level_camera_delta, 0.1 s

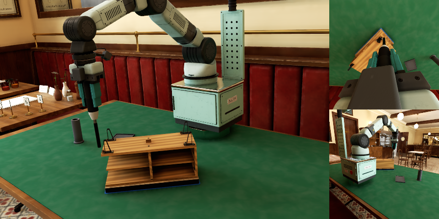R -248 264 985, 2 100 -1, -88 2 47, 33. Camera 573, -2 30 95, 100 8 0

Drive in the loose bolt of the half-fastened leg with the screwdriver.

R504500500500500500467
